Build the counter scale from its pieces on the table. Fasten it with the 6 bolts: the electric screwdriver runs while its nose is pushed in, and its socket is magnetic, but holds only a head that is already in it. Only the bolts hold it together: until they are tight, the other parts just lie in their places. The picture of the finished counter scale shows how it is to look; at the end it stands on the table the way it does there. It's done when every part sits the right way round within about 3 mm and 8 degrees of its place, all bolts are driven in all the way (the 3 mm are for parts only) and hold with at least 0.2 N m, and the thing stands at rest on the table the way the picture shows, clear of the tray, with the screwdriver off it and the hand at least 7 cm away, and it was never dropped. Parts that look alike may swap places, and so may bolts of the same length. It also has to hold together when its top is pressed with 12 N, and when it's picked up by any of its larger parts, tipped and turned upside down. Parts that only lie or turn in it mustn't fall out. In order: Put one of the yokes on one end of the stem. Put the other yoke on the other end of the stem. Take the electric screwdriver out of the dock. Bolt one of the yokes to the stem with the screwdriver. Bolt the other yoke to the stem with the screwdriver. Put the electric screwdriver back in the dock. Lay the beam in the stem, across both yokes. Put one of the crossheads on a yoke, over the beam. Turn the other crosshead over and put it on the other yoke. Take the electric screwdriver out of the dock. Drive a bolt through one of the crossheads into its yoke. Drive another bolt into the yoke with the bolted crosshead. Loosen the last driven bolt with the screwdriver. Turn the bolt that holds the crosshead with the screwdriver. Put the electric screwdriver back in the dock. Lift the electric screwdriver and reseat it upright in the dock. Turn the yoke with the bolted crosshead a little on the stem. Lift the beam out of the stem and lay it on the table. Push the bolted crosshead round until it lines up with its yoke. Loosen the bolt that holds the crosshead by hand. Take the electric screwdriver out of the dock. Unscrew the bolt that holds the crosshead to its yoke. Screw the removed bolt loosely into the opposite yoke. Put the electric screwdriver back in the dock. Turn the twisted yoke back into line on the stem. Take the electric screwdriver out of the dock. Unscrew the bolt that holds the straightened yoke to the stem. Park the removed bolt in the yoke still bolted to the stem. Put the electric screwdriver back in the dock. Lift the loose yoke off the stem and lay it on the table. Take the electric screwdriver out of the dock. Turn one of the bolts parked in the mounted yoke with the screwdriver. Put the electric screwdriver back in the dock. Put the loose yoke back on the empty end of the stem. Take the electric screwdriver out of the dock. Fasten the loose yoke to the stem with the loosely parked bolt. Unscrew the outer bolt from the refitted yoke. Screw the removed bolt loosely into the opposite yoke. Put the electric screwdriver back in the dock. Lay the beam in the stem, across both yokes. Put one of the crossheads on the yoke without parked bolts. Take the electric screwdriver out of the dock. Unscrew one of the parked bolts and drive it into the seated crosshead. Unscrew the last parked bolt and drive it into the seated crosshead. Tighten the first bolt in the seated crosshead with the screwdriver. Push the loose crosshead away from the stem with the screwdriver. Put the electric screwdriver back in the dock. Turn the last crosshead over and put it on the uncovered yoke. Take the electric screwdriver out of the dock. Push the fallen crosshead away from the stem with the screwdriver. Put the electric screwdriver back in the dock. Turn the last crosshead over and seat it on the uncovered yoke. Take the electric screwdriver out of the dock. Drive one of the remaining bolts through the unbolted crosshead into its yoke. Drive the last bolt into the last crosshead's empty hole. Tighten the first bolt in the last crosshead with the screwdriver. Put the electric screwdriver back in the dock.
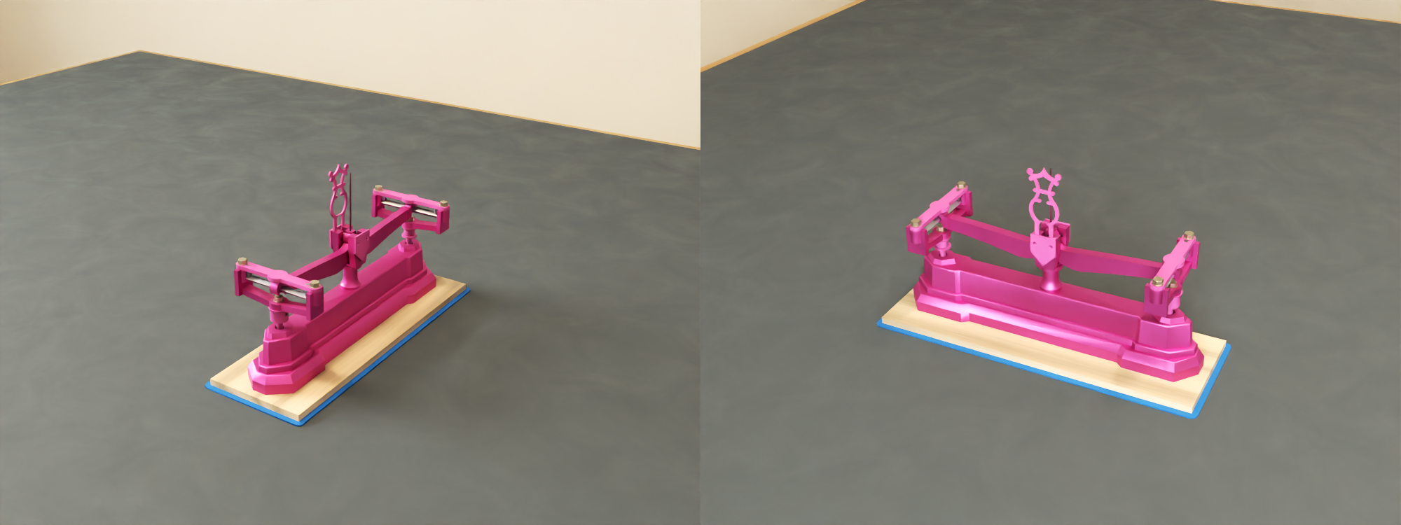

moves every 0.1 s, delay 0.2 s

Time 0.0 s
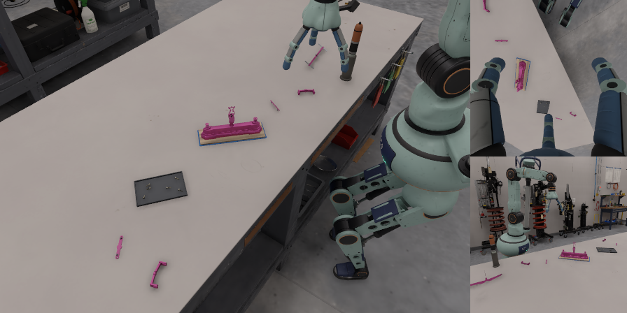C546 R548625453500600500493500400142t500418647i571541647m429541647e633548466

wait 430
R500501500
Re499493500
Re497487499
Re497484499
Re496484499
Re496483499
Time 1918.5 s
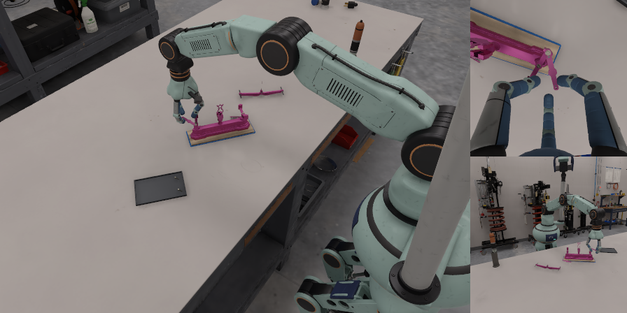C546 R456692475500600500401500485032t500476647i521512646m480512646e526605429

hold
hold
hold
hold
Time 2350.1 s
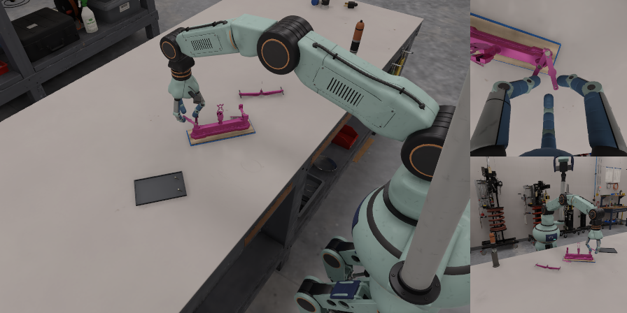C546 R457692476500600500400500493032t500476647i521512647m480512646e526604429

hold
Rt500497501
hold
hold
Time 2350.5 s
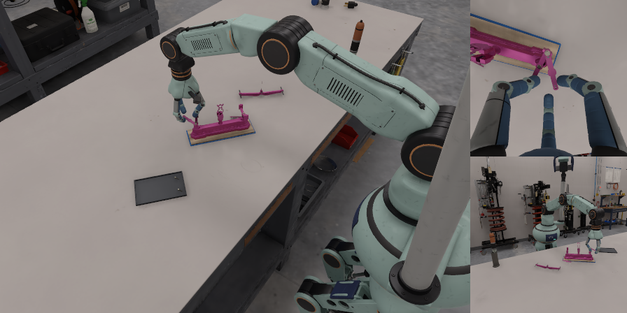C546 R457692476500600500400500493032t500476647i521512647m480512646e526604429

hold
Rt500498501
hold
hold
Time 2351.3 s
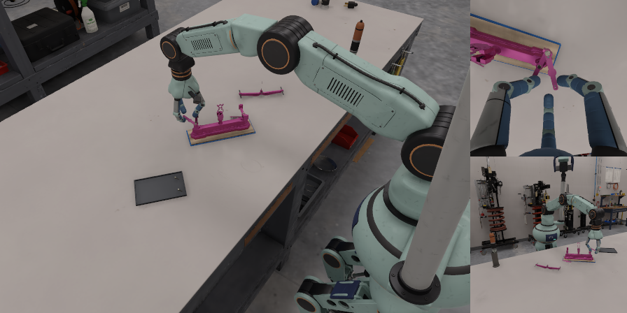C546 R457692476500600500400500493032t500476647i521512647m480512646e526604429

hold
hold
hold
hold
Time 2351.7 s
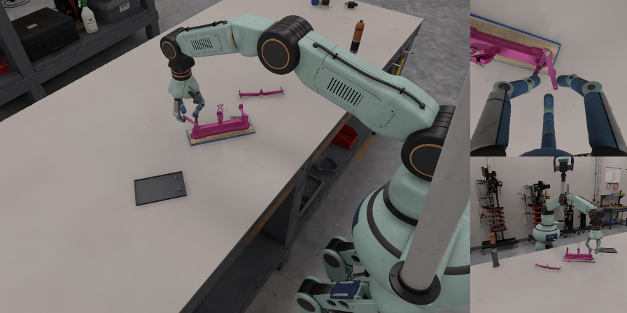C546 R457692476500600500400500493032t500476647i521512647m480512646e526604429

hold
hold
R500500502500501500500
hold
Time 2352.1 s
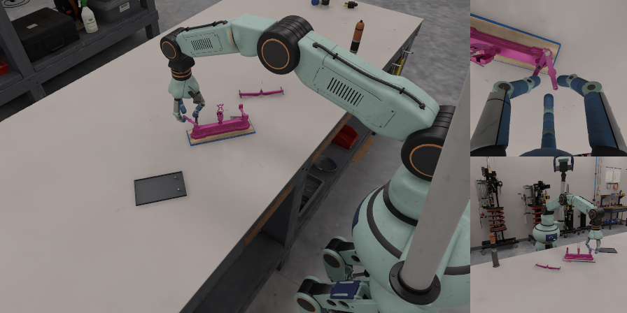C546 R457692476500600500400500493032t500476647i521512647m480512646e526604429

R501500501500501500500
Rt500498500
hold
hold
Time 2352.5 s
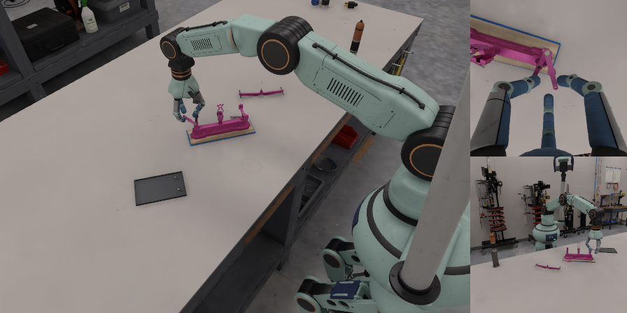C546 R457692476500600500400500495032t500476647i521512647m480512646e526604429

hold
hold
hold
hold
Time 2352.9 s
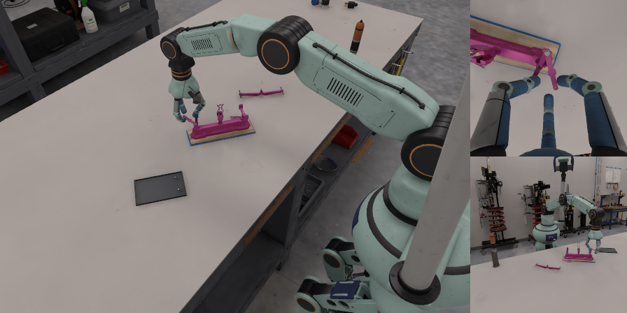C546 R457692476500600500400500495032t500476646i521512647m480512646e526604429

hold
hold
hold
hold
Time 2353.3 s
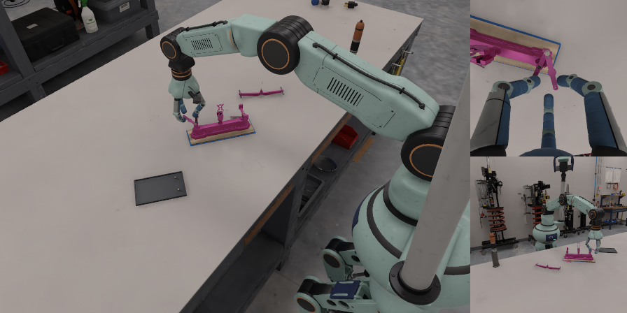C546 R457692476500600500400500495032t500476646i521512647m480512646e526604429

Rt500497501
hold
hold
hold
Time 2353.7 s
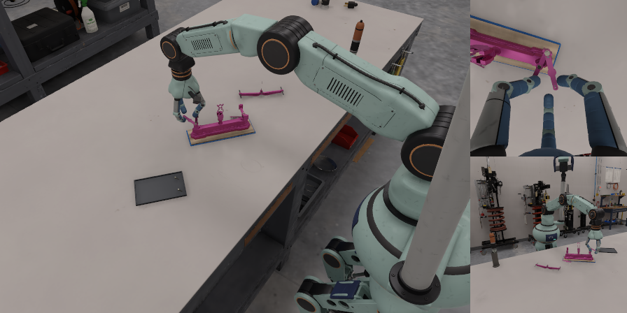C546 R457692476500600500400500495032t500476646i521512647m480512646e526604429

hold
hold
hold
hold
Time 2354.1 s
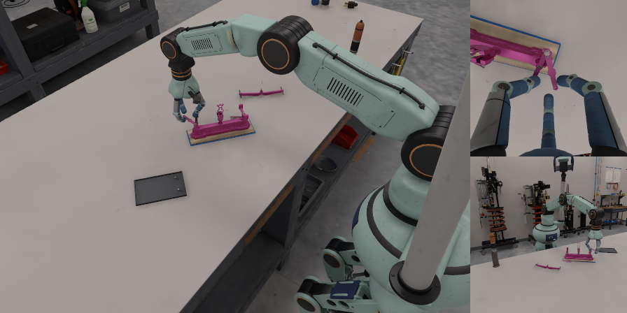C546 R457692476500600500400500495032t500476646i521512647m480512646e526604429

hold
hold
hold
R501500501500501500500
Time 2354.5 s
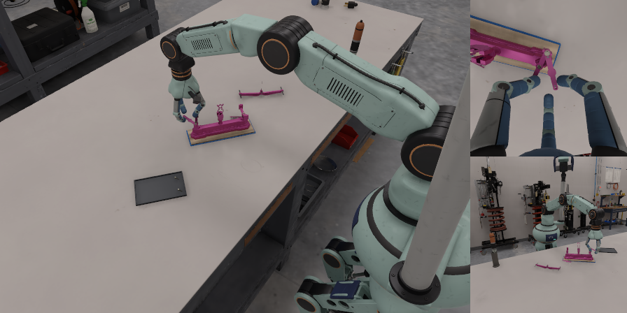C546 R457692476500600500400500495032t500476646i521512647m480512646e526604429

hold
R501500502500501500500
R501500502500501500500t500498501
R501500502500501500500
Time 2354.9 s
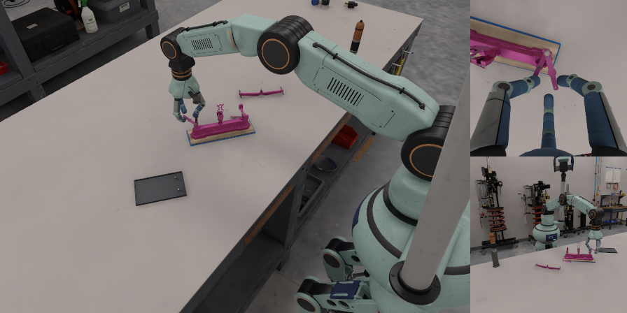C546 R457692476500600500400500496032t500476647i521512647m480512646e527604429

hold
R500500501
hold
Rt500498501
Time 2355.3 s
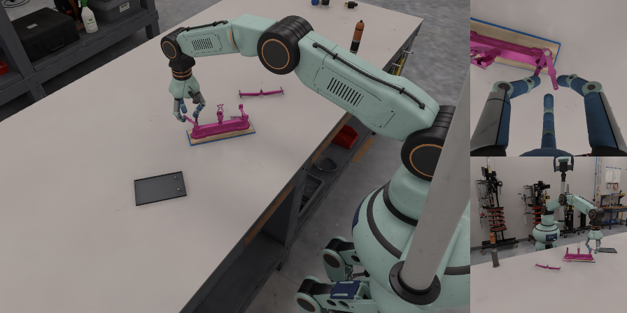C546 R457692476500600500400500498032t500476647i521512647m480512646e527604429

hold
hold
hold
hold
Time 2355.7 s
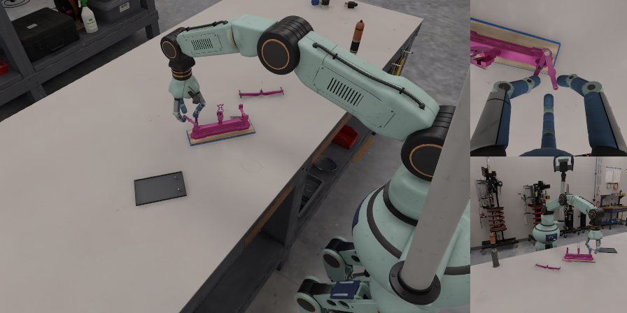C546 R457692476500600500400500498032t500476647i521512647m480512646e526604430

hold
hold
hold
hold
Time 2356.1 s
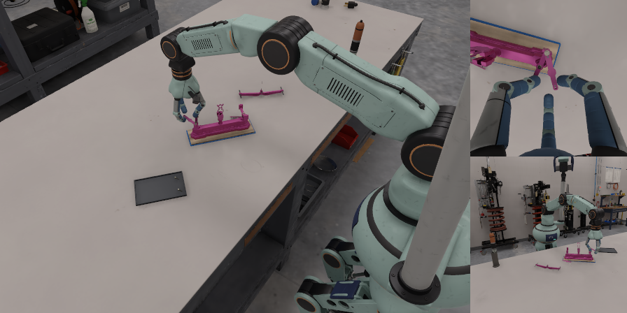C546 R457692476500600500400500498032t500476647i521512647m480512646e526604429

hold
hold
hold
hold
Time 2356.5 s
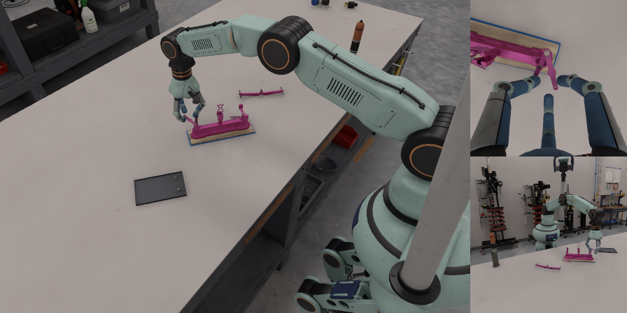C546 R457692476500600500400500498032t500476647i521512647m480512646e526604429

hold
hold
Rt500498500
hold
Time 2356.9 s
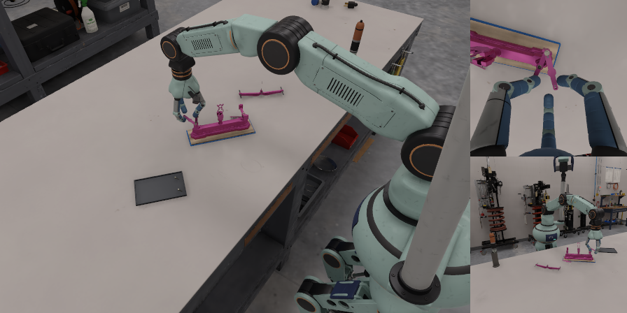C546 R457692476500600500400500498032t500476647i521512647m480512646e526604429

hold
hold
R501499502500501500500
hold
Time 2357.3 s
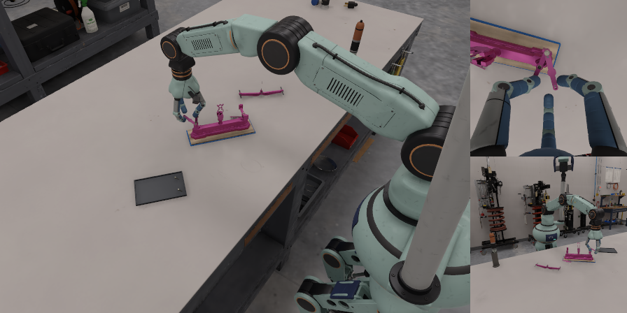C546 R457692476500600500400500498032t500476646i521512647m480512646e526604430

R501500501500501500500
hold
hold
hold
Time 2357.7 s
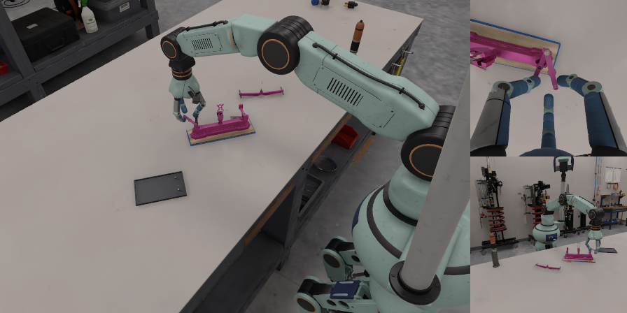C546 R458692476500600500400500499032t500476646i521512647m480512646e527604430

Rt500498501
hold
hold
hold
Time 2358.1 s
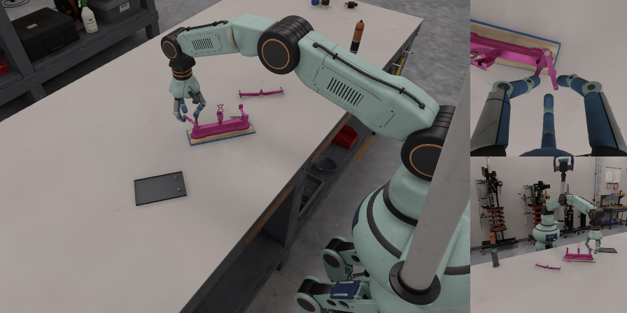C546 R458692477500600500400500500032t500476647i521512647m480512646e527604430

hold
hold
hold
hold
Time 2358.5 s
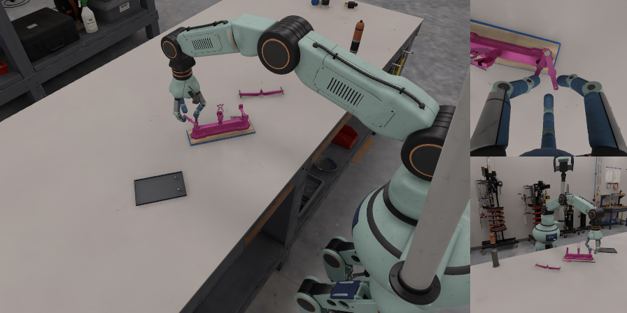C546 R458692477500600500400500500032t500475647i521512647m480512646e527604430

Rt500499500
hold
hold
hold
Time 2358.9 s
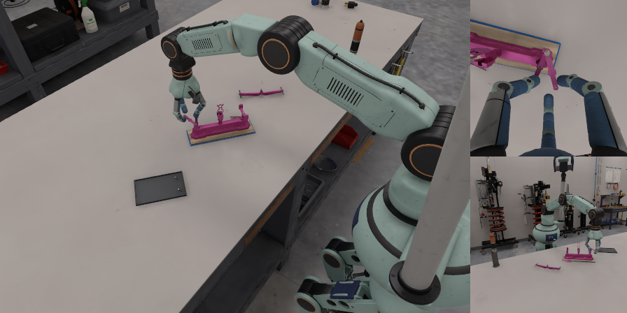C546 R458692477500600500400500500032t500475647i521512647m480512646e527604430

Rt500499500
hold
hold
Rt500500501
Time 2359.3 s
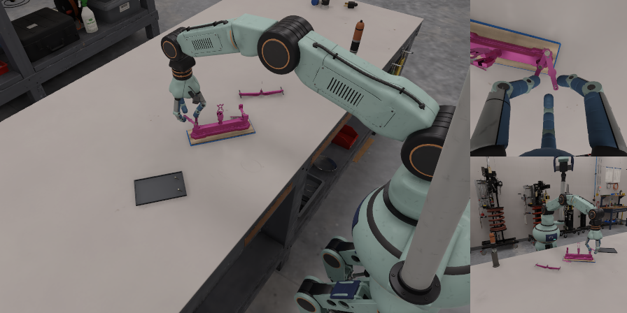C546 R458692477500600500400500500032t500476646i521512647m480512646e527604430

hold
hold
R500499501
R500499501500501500500
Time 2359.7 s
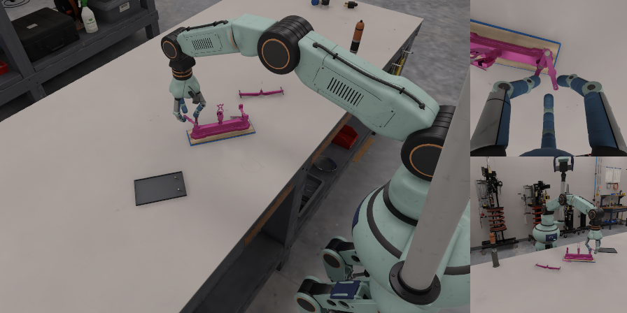C546 R458692477500600500400500500032t500476647i521512647m480512646e527604430

R501500501500502500500t500499500
R501500501
hold
hold
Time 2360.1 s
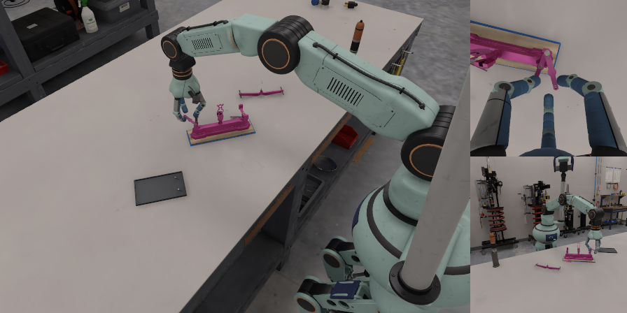C546 R458692477500600500400500501031t500477647i521512647m480512646e527604430

hold
hold
hold
hold
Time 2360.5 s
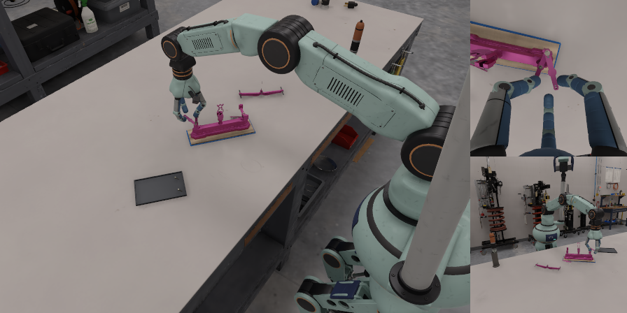C546 R458692477500600500400500501032t500476647i521512647m480512646e527604430

hold
Rt500498500
hold
hold
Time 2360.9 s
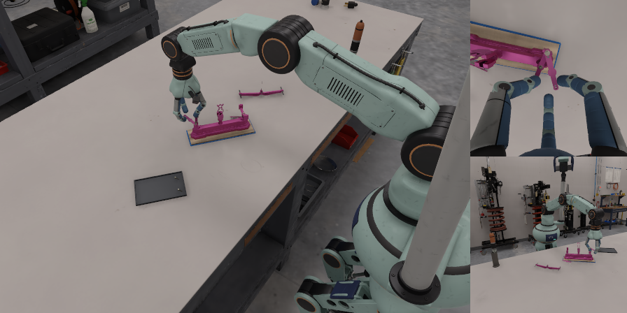C546 R458692477500600500400500501032t500476647i521512647m480512646e527604430

hold
hold
Ri499500500
hold
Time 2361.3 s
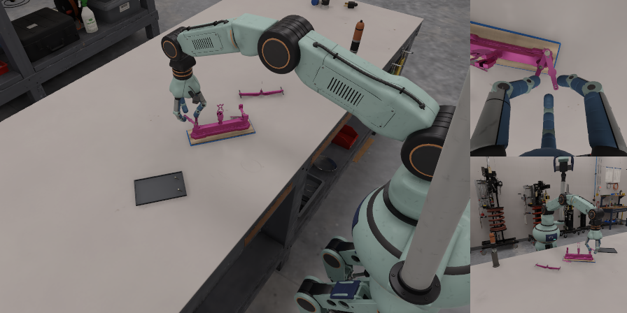C546 R458692477500600500400500501032t500476646i521512647m480512646e527604430

Rt500499500
hold
hold
hold
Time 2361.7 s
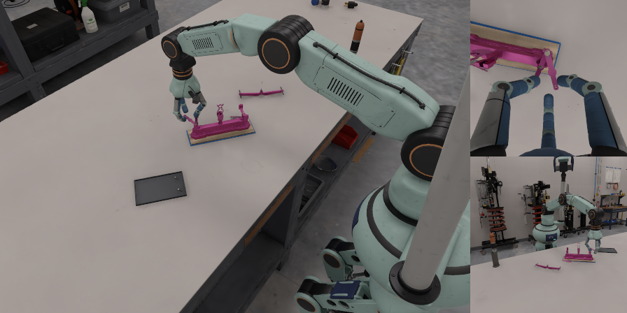C546 R458692477500600500400500501032t500476646i521512647m480512646e527604430

hold
hold
Rt500500501
hold
